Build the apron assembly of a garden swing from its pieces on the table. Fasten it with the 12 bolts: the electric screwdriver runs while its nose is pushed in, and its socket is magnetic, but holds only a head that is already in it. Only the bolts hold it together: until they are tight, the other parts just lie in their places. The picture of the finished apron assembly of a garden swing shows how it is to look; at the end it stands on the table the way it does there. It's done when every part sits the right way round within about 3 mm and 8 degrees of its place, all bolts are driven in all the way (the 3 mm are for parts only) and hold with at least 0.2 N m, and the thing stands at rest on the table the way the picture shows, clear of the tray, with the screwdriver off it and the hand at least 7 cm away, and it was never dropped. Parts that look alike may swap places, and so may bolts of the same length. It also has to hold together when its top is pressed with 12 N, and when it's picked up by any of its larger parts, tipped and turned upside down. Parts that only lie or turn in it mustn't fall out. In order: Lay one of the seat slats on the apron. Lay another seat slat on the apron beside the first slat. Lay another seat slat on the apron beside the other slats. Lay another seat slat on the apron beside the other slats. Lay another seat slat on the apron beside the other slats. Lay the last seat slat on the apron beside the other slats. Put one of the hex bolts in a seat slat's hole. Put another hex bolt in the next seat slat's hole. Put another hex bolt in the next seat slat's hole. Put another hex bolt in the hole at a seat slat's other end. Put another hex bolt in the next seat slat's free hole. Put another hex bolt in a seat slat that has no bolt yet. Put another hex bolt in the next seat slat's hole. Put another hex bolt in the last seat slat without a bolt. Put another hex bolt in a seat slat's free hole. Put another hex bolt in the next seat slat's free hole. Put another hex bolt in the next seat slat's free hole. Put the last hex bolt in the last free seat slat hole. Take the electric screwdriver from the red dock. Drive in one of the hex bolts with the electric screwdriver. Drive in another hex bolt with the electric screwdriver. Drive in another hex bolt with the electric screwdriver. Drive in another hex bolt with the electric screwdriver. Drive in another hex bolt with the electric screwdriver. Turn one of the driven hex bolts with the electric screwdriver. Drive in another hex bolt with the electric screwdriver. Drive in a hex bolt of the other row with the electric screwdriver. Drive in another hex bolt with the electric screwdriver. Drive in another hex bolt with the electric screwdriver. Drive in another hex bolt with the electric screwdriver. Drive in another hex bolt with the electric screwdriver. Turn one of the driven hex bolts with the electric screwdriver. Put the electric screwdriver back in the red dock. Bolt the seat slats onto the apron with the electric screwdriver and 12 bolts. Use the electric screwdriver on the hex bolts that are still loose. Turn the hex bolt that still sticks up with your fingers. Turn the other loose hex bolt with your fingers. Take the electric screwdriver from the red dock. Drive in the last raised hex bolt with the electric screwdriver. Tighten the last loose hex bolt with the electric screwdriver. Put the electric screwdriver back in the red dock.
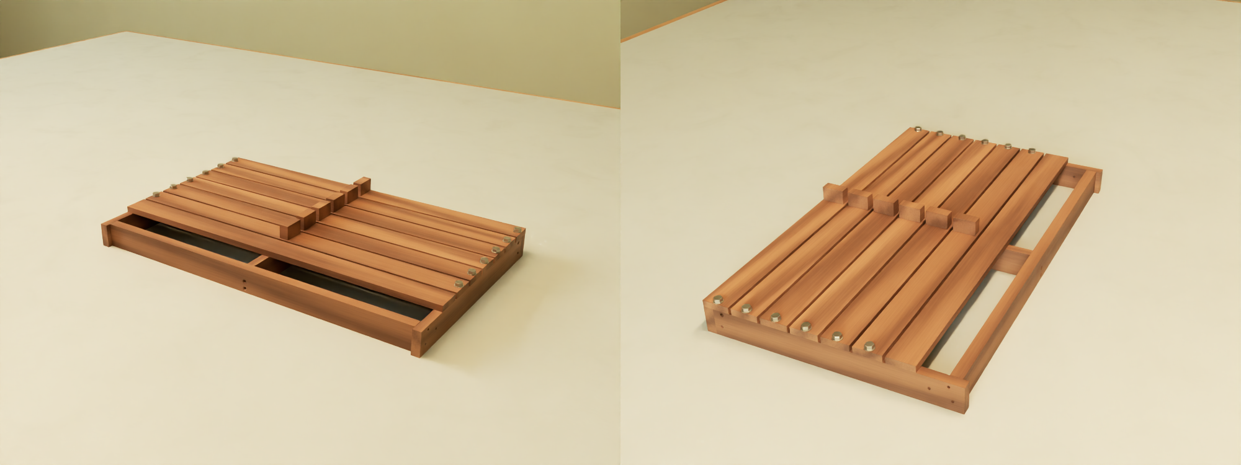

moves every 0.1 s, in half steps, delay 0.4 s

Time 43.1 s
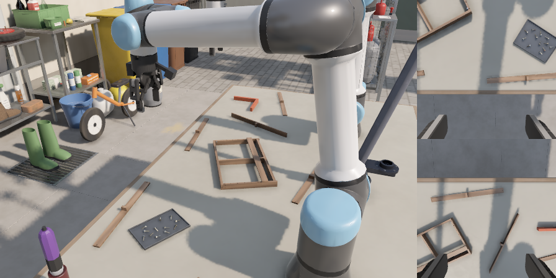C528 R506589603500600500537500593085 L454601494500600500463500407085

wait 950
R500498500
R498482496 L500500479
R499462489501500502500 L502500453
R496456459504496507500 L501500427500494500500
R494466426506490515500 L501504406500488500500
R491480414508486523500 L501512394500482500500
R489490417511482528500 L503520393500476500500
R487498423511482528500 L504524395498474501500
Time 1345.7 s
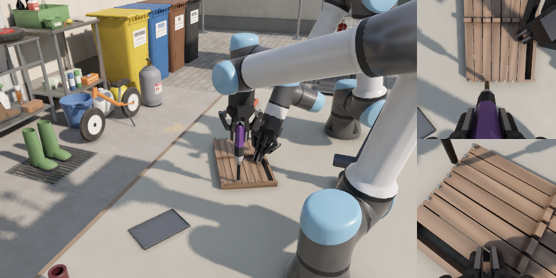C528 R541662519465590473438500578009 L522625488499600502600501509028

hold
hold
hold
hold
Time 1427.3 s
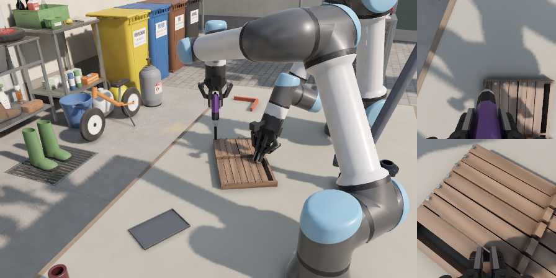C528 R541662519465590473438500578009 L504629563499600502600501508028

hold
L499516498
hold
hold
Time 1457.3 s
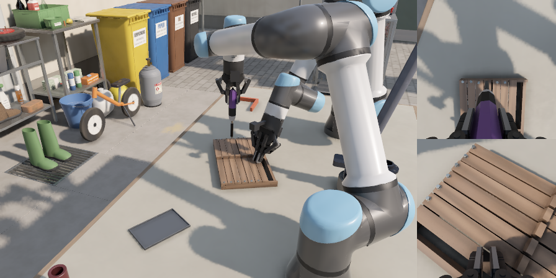C528 R541662519465590473438500578009 L521625564499600502600501508028

hold
hold
hold
hold
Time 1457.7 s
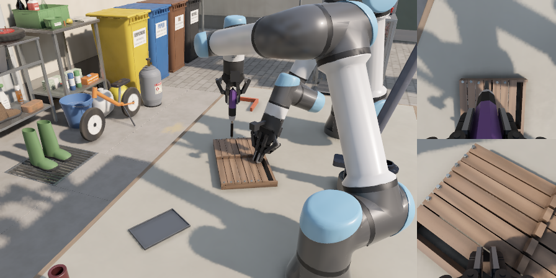C528 R541662519465590473438500578009 L521625564499600502600501508028

hold
hold
hold
hold
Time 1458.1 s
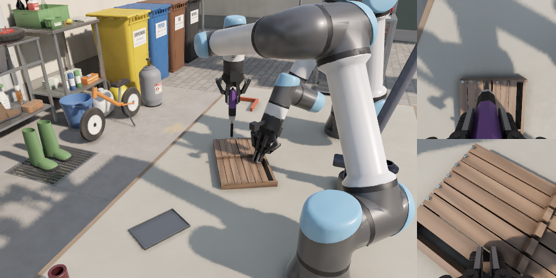C528 R541662519465590473438500578009 L521625564499600502600501508028

hold
hold
hold
hold
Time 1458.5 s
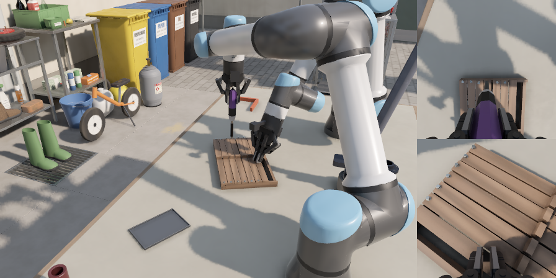C528 R541662519465590473438500578009 L521625564499600502600501508028

hold
hold
hold
hold
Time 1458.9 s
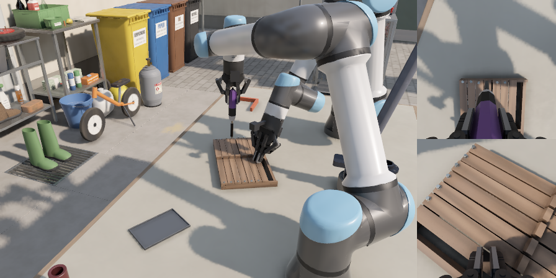C528 R541662519465590473438500578009 L521625564499600502600501508028

hold
hold
hold
hold
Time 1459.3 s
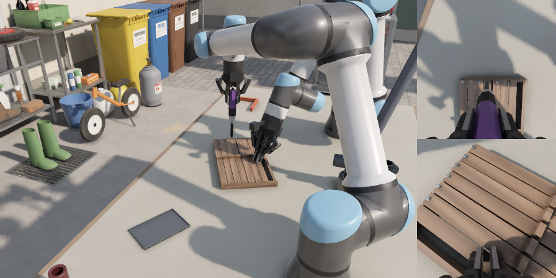C528 R541662519465590473438500578009 L521625564499600502600501508028

hold
hold
hold
hold
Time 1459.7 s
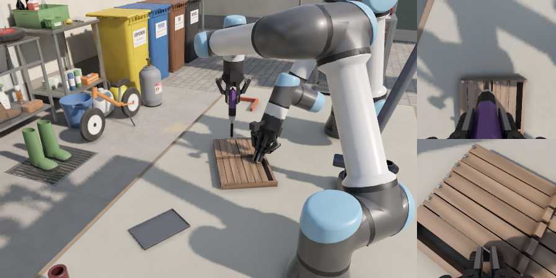C528 R541662519465590473438500578009 L521625564499600502600501508028

L503500501
hold
hold
hold
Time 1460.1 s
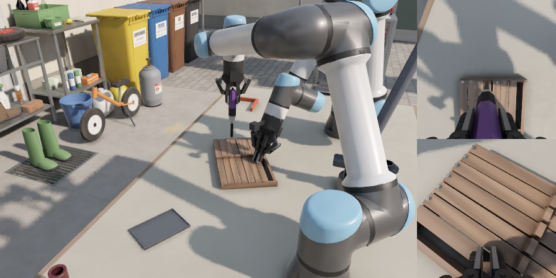C528 R541662519465590473438500578009 L521625564499600502600501508028

hold
hold
hold
hold
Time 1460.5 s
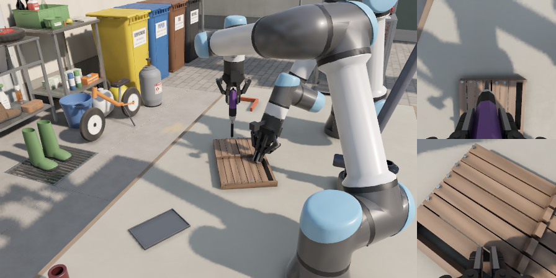C528 R541662519465590473438500578009 L521626564499600502600501508028

hold
hold
hold
hold
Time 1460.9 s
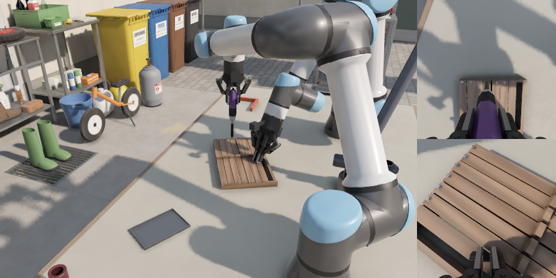C528 R541662519465590473438500578009 L521626564499600502600501508028

hold
hold
hold
L500500500
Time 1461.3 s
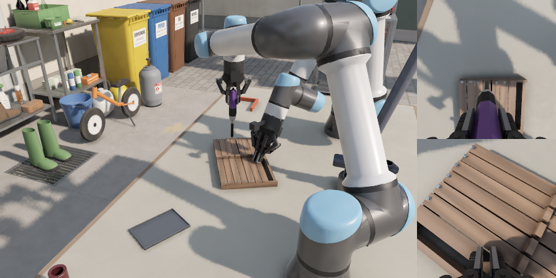C528 R541662519465590473438500578009 L521626564499600502600501508028

L500504500
L500506500
L500508500
L500506500
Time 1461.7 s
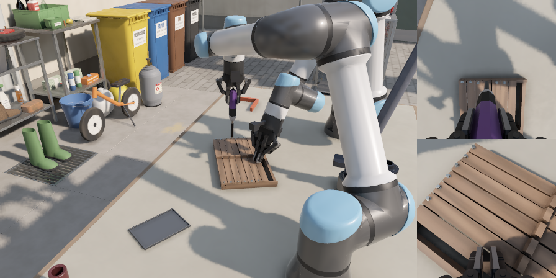C528 R541662519465590473438500578009 L521626564499600502600501508028

hold
hold
L502504499
hold
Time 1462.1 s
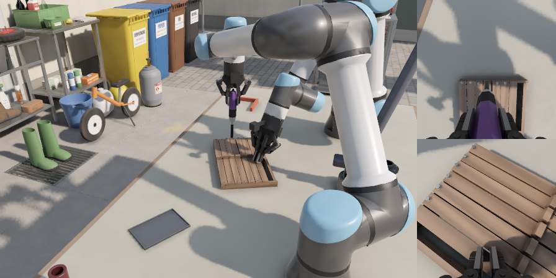C528 R541662519465590473438500578009 L521627565499600502600501508028

L503502501
hold
L503504501
hold
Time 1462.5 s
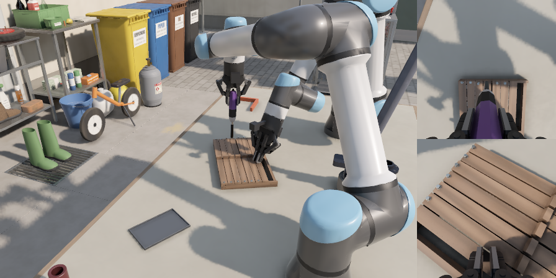C528 R541662519465590473438500578009 L521627564498600502600501508028

hold
hold
hold
hold
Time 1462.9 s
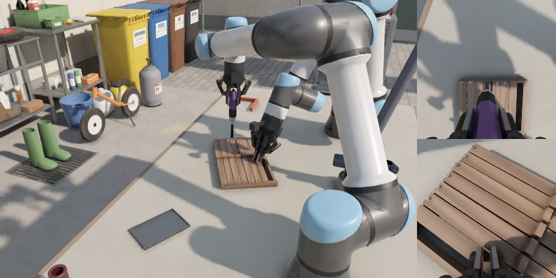C528 R541662519465590473438500578009 L521627565498600502600502508028

hold
hold
hold
hold
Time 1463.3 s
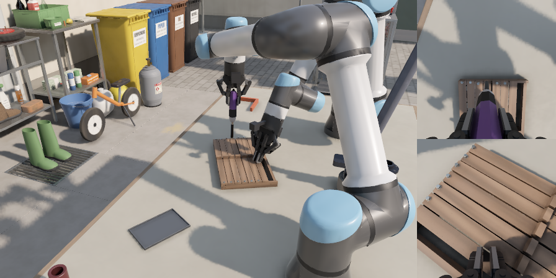C528 R541662519465590473438500578009 L521627565498600502600502508028

hold
hold
hold
hold
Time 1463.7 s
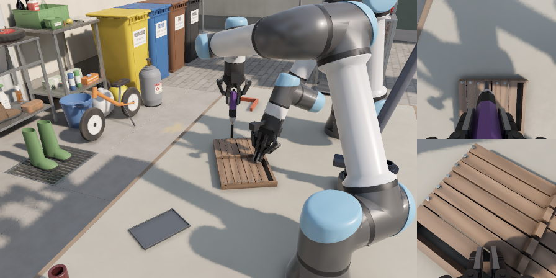C528 R541662519465590473438500578009 L521627565498600502600502508028

hold
hold
hold
hold
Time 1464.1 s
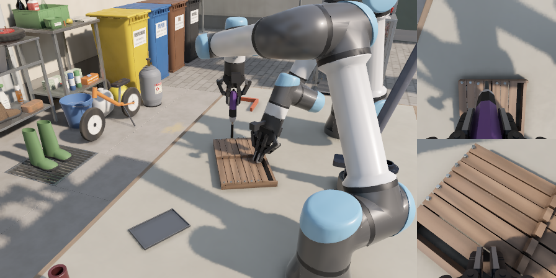C528 R541662519465590473438500578009 L521627565498600502600502508028

hold
hold
hold
hold
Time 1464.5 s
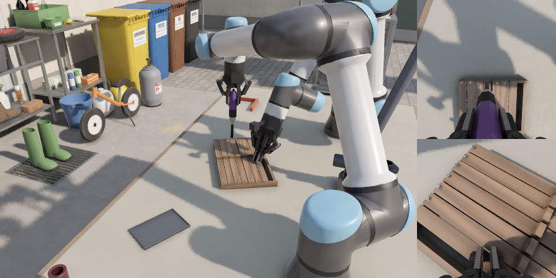C528 R541662519465590473438500578009 L521627565498600502600502508028

L504504500
hold
L506502499
hold
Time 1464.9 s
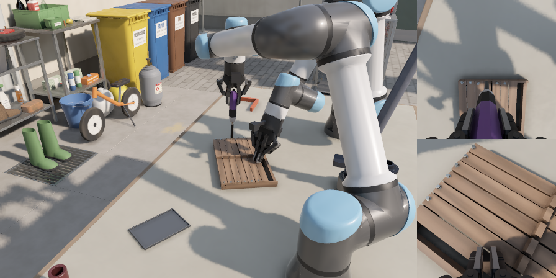C528 R541662519465590473438500578009 L521627565498600502600502508028

hold
hold
hold
hold
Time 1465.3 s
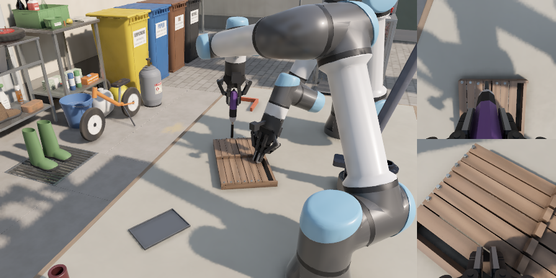C528 R541662519465590473438500578009 L522627564497600502600503508028

hold
hold
hold
hold
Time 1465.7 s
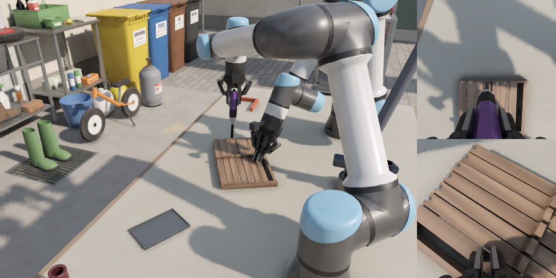C528 R541662519465590473438500578009 L522627564497600502600503508028

hold
hold
hold
hold
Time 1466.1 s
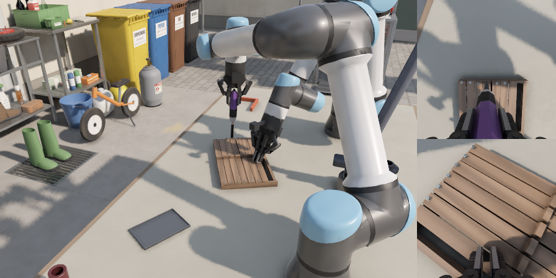C528 R541662519465590473438500578009 L522627564497600502600503508028

hold
hold
hold
hold
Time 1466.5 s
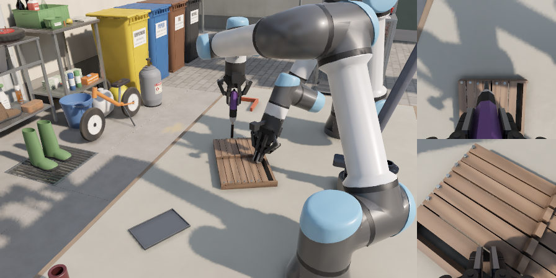C528 R541662519465590473438500578009 L522627564497600502600503508028

L502504499
L504502500
hold
L504504500
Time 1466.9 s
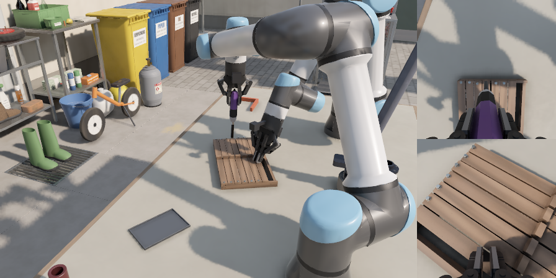C528 R541662519465590473438500578009 L522627564498600502600502508028

hold
L502502499
hold
hold
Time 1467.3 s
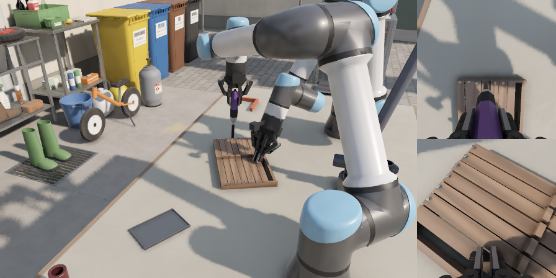C528 R541662519465590473438500578009 L523627564498600502600502508028

hold
hold
hold
hold
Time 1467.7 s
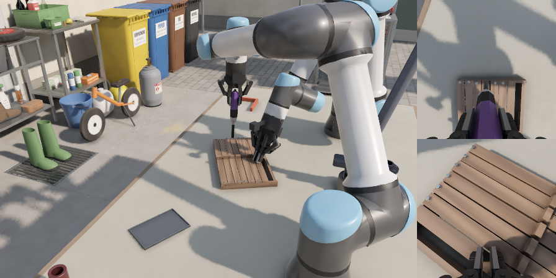C528 R541662519465590473438500578009 L523627564498600502600502508028

hold
hold
hold
hold
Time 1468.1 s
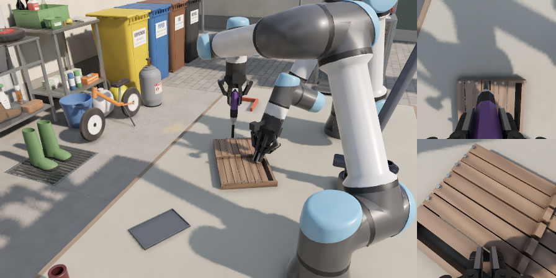C528 R541662519465590473438500578009 L523627564498600502600502508028

hold
hold
hold
hold
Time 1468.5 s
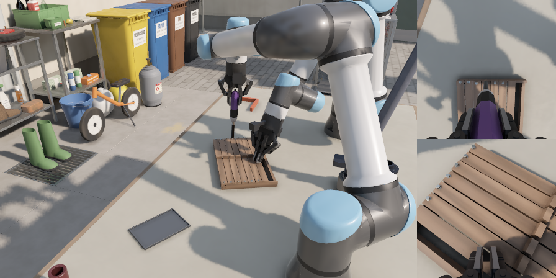C528 R541662519465590473438500578009 L523627564498600502600502508028

hold
hold
hold
hold
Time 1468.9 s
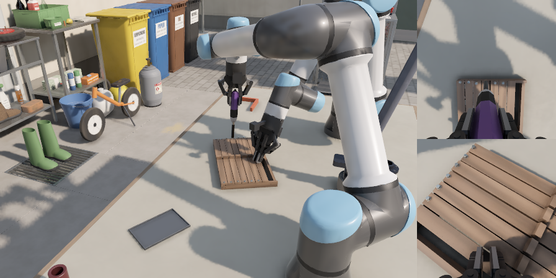C528 R541662519465590473438500578009 L523627564498600502600502508028

hold
hold
hold
hold
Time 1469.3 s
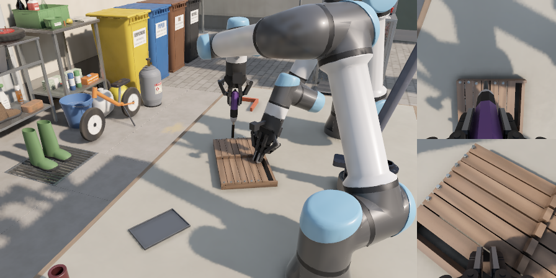C528 R541662519465590473438500578009 L523627564498600502600502508028

hold
hold
hold
hold
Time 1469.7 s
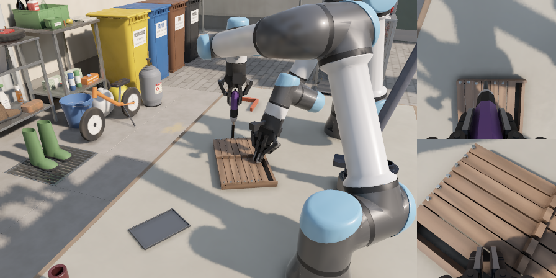C528 R541662519465590473438500578009 L523627564498600502600502508028

hold
hold
hold
hold
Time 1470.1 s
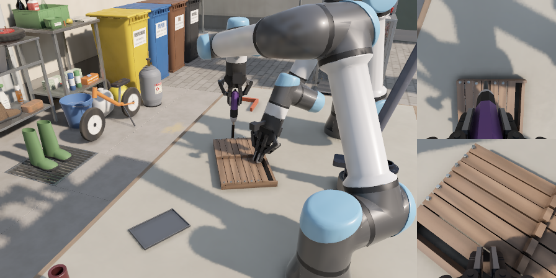C528 R541662519465590473438500578009 L523627564498600502600502508028

hold
hold
hold
hold
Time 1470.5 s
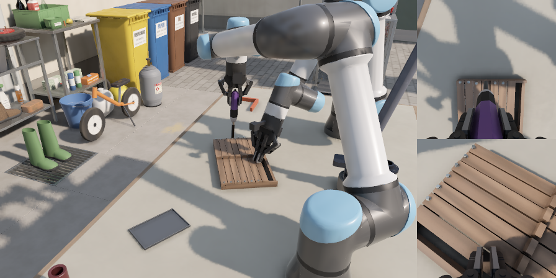C528 R541662519465590473438500578009 L523627564498600502600502508028

hold
hold
hold
hold
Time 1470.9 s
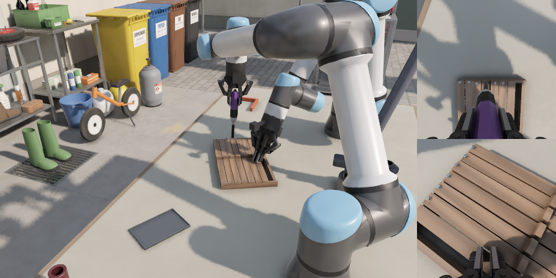C528 R541662519465590473438500578009 L523627564498600502600502508028

hold
hold
hold
hold
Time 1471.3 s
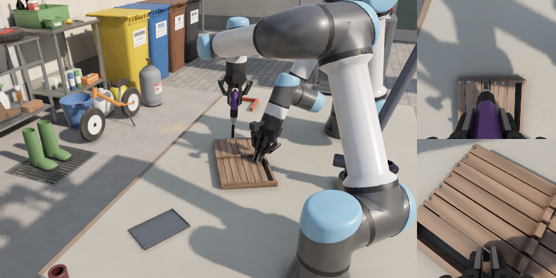C528 R541662519465590473438500578009 L523627564498600502600502508028

hold
hold
hold
hold
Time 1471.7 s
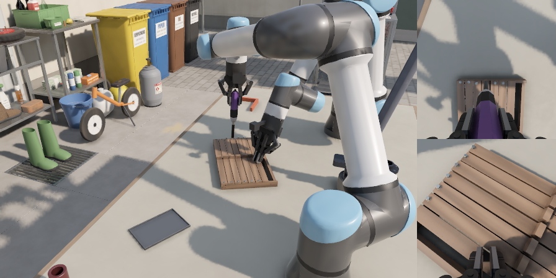C528 R541662519465590473438500578009 L523627564498600502600502508028

hold
hold
hold
hold
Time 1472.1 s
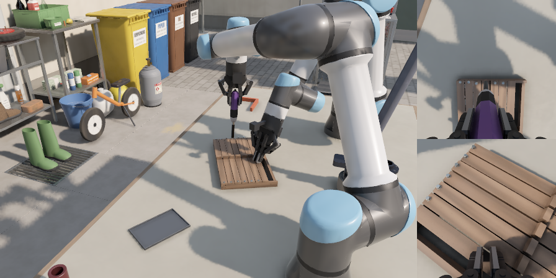C528 R541662519465590473438500578009 L523627564498600502600502508028

hold
hold
hold
hold
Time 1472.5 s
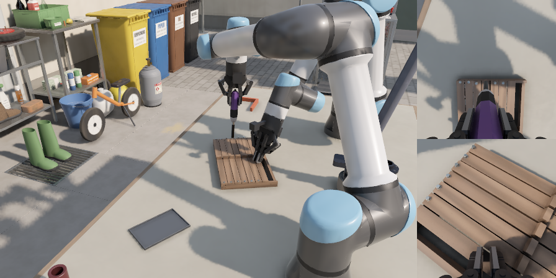C528 R541662519465590473438500578009 L523627564498600502600502508028

hold
hold
hold
hold
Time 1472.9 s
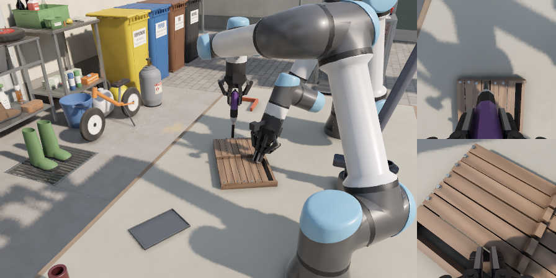C528 R541662519465590473438500578009 L523627564498600502600502508028

hold
hold
hold
hold
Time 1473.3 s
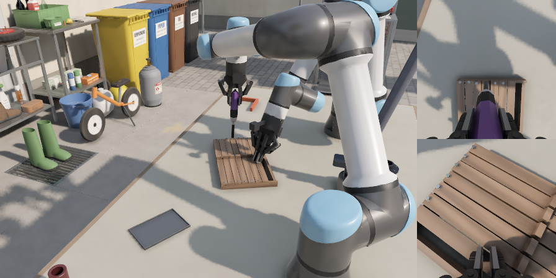C528 R541662519465590473438500578009 L523627564498600502600502508028

hold
hold
hold
hold
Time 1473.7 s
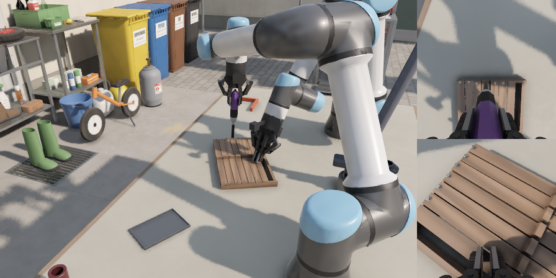C528 R541662519465590473438500578009 L523627564498600502600502508028

hold
hold
hold
hold
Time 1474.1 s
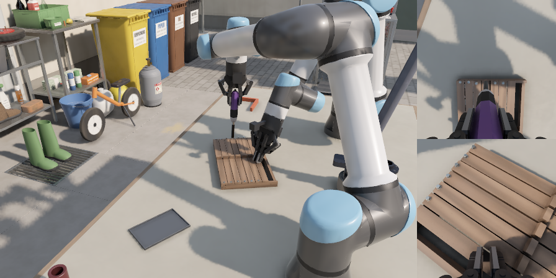C528 R541662519465590473438500578009 L523627564498600502600502508028

hold
hold
L500506500
L498510501
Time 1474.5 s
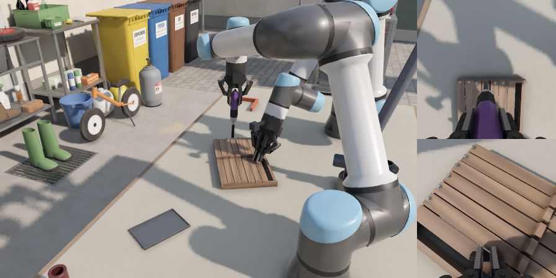C528 R541662519465590473438500578009 L523627564498600502600502508028

L496512502
L496510500
L497510499
L497510499
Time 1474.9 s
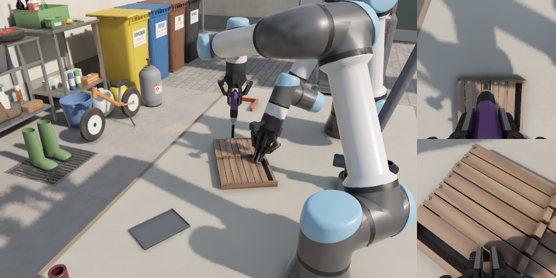C528 R541662519465590473438500578009 L523627564498600502600502508028

L498512501
hold
L500514500
hold
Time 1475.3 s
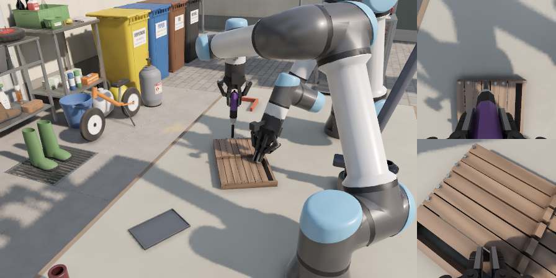C528 R541662519465590473438500578009 L522628565499600502600501508028

hold
hold
hold
hold
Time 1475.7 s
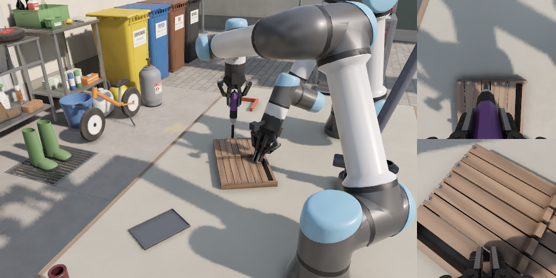C528 R541662519465590473438500578009 L522628565499600502600501508028

L497514499
hold
hold
L500514500
